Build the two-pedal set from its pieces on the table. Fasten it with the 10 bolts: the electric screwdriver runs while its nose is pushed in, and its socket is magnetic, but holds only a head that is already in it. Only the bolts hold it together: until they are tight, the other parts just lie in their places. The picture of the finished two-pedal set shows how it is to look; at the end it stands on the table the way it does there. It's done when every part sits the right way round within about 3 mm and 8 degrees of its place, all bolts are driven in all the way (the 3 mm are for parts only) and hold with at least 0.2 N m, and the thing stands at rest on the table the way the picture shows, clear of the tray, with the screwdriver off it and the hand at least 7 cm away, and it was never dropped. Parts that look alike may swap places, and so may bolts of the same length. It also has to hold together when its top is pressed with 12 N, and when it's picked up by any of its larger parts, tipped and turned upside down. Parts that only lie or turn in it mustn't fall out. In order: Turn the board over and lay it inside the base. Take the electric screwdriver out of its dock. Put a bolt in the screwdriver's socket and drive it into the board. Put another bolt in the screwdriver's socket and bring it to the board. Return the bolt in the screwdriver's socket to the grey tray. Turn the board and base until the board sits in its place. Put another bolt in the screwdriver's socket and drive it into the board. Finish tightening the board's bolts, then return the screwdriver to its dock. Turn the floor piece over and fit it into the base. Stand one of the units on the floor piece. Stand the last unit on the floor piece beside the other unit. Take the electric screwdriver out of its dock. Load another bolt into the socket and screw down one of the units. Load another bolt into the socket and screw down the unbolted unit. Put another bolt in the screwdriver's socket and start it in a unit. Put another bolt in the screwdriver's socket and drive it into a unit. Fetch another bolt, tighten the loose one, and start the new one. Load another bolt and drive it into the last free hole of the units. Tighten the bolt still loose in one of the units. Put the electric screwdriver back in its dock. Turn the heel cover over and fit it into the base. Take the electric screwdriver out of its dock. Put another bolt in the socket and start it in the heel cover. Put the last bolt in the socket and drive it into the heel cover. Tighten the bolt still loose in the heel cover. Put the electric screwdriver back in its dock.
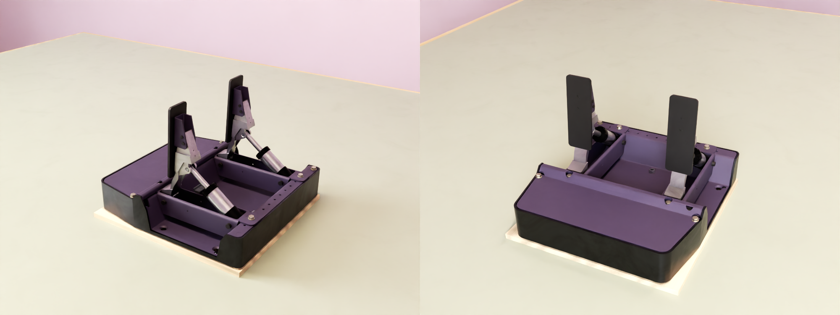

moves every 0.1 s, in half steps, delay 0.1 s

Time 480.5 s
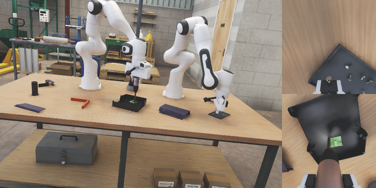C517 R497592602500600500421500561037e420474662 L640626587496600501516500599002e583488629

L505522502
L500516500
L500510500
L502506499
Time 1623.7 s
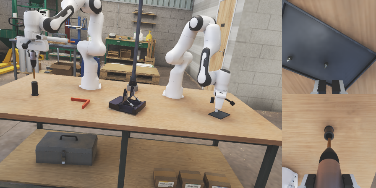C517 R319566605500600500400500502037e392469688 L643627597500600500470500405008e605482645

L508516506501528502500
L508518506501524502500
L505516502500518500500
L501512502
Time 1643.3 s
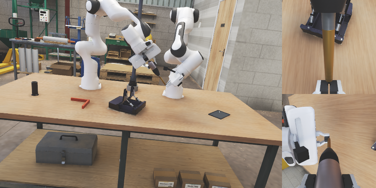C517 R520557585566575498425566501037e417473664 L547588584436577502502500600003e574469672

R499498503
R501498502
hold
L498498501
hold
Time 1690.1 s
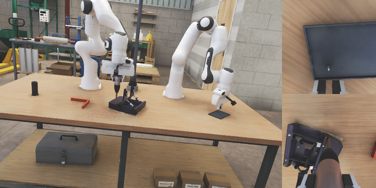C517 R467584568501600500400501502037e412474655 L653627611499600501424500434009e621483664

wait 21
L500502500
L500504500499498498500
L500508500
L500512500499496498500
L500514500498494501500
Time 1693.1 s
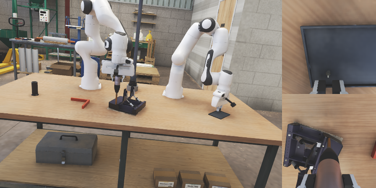C517 R467584568501600500400501502037e412474655 L653631611500600500427500432009e624485662

L500508500
L500506500
L500504500
hold
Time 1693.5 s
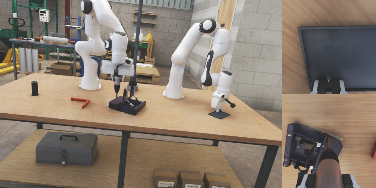C517 R467584568501600500400501502037e412474655 L653632611500600499427500432009e625486661

L498502501
hold
hold
L500500500499500498497
hold
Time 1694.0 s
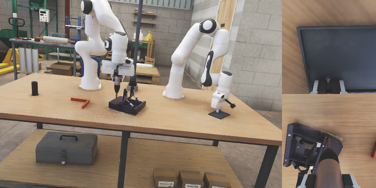C517 R467584568501600500400501502037e412474655 L653633611500600499427500432009e625487661

hold
L502500499500498500497
hold
hold
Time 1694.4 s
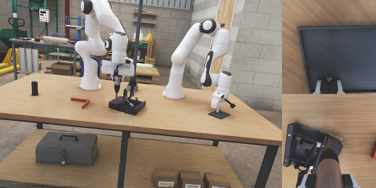C517 R467584568501600500400501502037e412474655 L653633611501600499427500431002e625487660

L501500502500500500506
hold
L500500500
hold
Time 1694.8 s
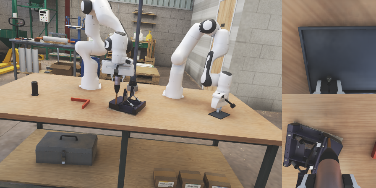C517 R467584568501600500400501502037e412474655 L653633611501600499428500431002e625487660

hold
L500494500
L500488500
L500482500
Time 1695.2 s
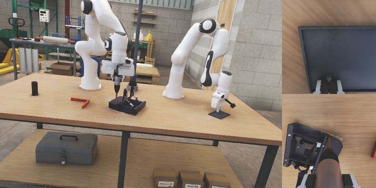C517 R467584568501600500400501502037e412474655 L653632611501600499428500431002e625486660

L498482501
L500482500
L500488500
hold
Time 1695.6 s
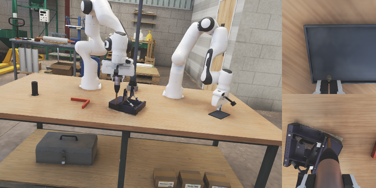C517 R467584568501600500400501502037e412474655 L653628611501600499428500431002e622484663

L500498500
hold
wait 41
R500498500 L496496499501498502490
L489492498501492502500
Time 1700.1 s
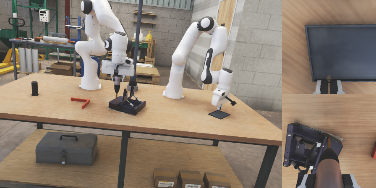C517 R467584568501600500400501502037e412474655 L653628611501600499428500431002e622483663

R500492500 L478484493501480504500
R500484500 L468476488502468506500
R500468500 L461470484503458508500
R499452498 L452472485503450509500
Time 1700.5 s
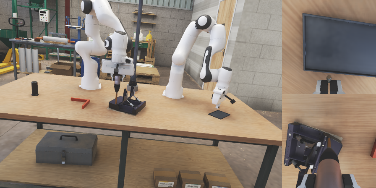C517 R467582568501600500400501502037e412474656 L648624609497600500442499419002e618481664

R499434498 L448474484503446509500
R501416497 L444478486504444511500
R506408500 L446478485506444511500
R511406502501500496500 L446478485508444510500
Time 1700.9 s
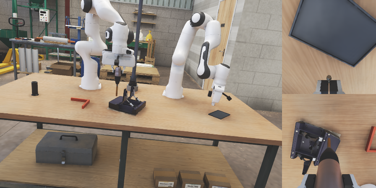C517 R467568568501600499400501502037e410472662 L636619606490599500480498402002e608476664

R522414509500500489500 L448476484508444510500
R533426516500500483500 L446478485510444511500
R550442523500500477500 L444478486510444511500
R566452526498500469500 L444480486512444511500
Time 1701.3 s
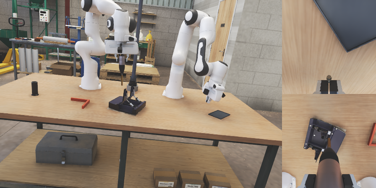C517 R473551571510599500401510502037e408470670 L625614602482598500523505403002e598473663

R578462528498500465500 L445480487512446511500
R583472531500500464500 L444478486514446510500
R585482530500500464500 L446478485514446510500
R586492529498500463500 L446482485515446512500
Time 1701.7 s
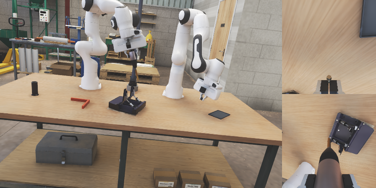C517 R490544577535594499406535502037e407469674 L613609599475597501561516422002e588471663

R586504527498500463500 L447484487517446511500
R581514527498500465500 L447482487518446511500
R571524522500500468500 L444482486518448511500
R557532518500500477500 L446482485518448511500
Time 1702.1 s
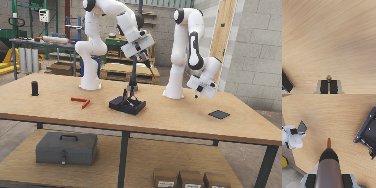C517 R508545583558581499419558501037e409470674 L601606596468595501585530456002e580470665

R540534511499500485500 L447482487520448510500e464500506
R525526506499502492500 L447480487523448511500
R511516502 L447480487523448511500
L447482487523448511500
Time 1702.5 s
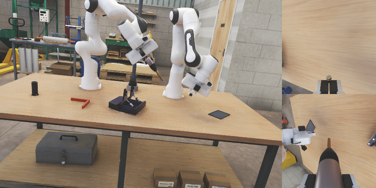C517 R515551585566575498425566502037e413471669 L589602593460592501592540498002e572470666

L446482485525450510500
L444482486527450510500
L445480487527450510500e469504509
L444482490527450510500
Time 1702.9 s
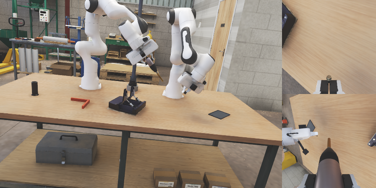C517 R515552585566575498425566502037e413471669 L579598591454589502583543536002e567471668

L444482492529450511500
L444482492529452511500
L445480489531454510500
L445482489531454510500e479504507
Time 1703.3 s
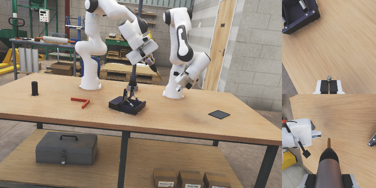C517 R515552585566575498425566502037e413471669 L565594588446584501556534576002e561471670

L445484489533452510500
L445484489533454510500
L448484491531458510500
L454484490529462509500
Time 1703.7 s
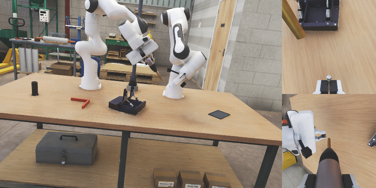C517 R515552585566575498425566502037e413471669 L554590586440580502523515596002e557472672

L465488491523470507500
L475492496515480506500
L485494501508490504500
Le492502501
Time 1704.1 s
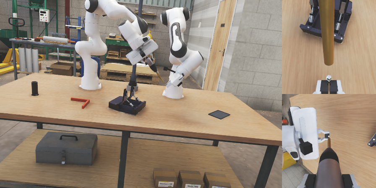C517 R515552585566575498425566502037e413471669 L547588585436577501503501600002e556472673

hold
L502500499500500500500
hold
hold
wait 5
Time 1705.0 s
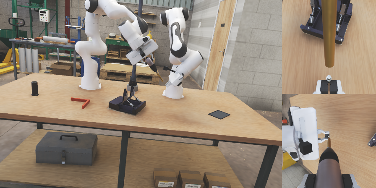C517 R515552585566575498425566502037e413471669 L546588585436577501502500600002e555472673

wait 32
R504500499
R506504500
R509508501
R510508499
R508508499
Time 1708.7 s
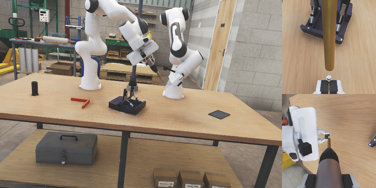C517 R517553585566575498425566502037e414471668 L546588585436577501502500600002e555472673

R506508500
R504506501
hold
hold
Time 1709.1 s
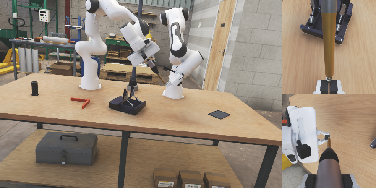C517 R518555585566575498425566502037e415472666 L546588585436577501502500600002e555472673

hold
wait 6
R502500499
R502502499
R502502499
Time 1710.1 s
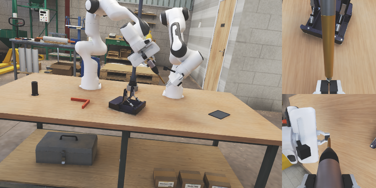C517 R518555585566575498425566502037e415472666 L546588585436577501502500600002e555472673

R502502499
hold
R503500501
R503500501
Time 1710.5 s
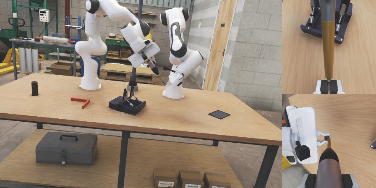C517 R519556585566575498425566502037e416472666 L546588585436577501502500600002e555472673

R503502501
R504504499
R506504500
R506506500
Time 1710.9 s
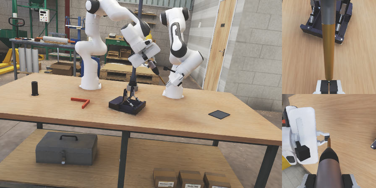C517 R519556585566575498425566502037e416472665 L547588585436577501502500600002e555472673

R509506501
R508508499
R508506499
R506506500
